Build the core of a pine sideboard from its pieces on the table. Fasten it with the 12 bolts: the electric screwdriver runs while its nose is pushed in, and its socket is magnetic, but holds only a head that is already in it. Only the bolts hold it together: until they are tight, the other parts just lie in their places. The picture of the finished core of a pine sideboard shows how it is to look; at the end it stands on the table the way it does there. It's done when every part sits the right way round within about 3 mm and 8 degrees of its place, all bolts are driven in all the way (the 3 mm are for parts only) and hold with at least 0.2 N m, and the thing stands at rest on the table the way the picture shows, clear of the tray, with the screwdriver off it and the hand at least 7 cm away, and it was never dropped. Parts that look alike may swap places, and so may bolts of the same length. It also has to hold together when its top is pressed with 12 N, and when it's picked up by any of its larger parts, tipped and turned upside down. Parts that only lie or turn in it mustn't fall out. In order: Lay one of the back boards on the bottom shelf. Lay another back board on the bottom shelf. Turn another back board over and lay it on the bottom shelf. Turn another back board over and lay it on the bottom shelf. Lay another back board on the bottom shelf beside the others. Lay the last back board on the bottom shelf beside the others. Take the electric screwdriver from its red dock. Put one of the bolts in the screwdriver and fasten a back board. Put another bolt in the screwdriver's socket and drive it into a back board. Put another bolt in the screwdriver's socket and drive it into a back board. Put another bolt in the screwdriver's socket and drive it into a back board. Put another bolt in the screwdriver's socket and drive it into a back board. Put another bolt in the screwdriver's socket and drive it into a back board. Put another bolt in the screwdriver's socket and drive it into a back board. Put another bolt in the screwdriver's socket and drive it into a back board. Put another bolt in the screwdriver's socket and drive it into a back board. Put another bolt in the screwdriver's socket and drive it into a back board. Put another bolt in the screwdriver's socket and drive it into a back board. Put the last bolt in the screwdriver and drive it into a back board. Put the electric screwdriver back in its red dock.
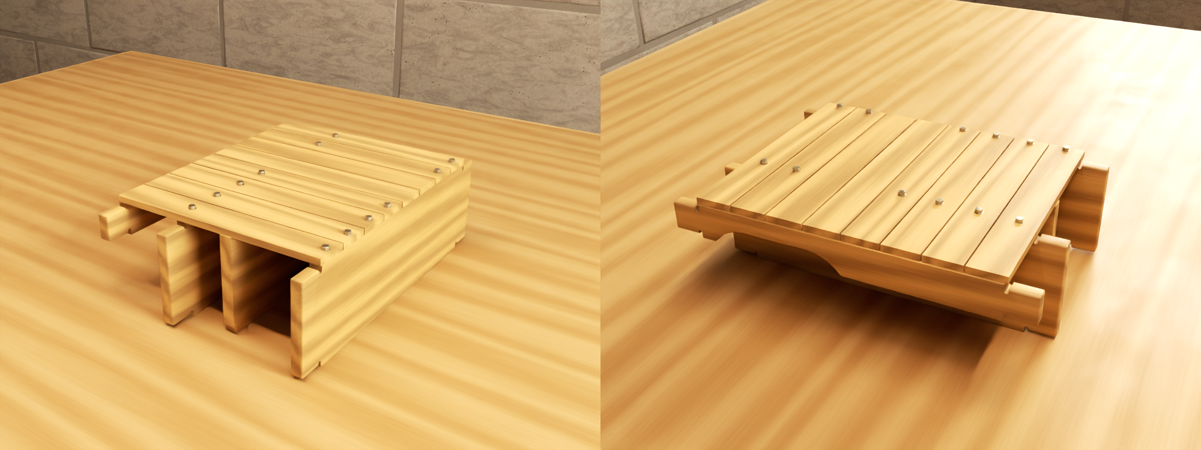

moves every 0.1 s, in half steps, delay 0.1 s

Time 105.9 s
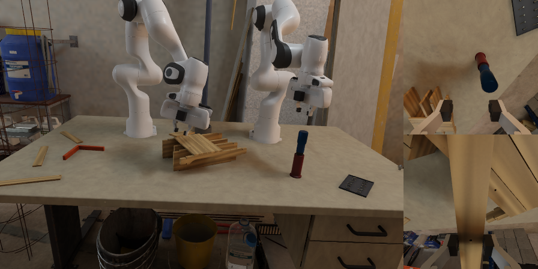C519 R482588498483597483596513477031e431468578 L606563509500600500542500409046e591464618

R497530503517438487500
R497528503519438488500
R499528502519442492500
R499526502517450495500
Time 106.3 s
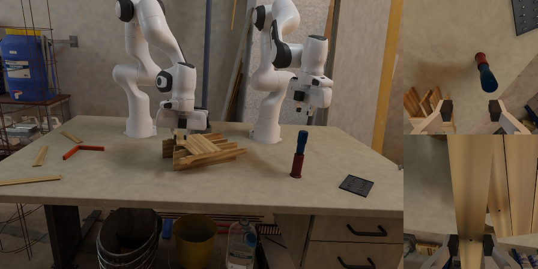C519 R481594498497600492597505524031e430469574 L606563509500600500542500409046e591464618

R498518501513462496500
R498510501510474499500
R500506500506486500500
R500502500
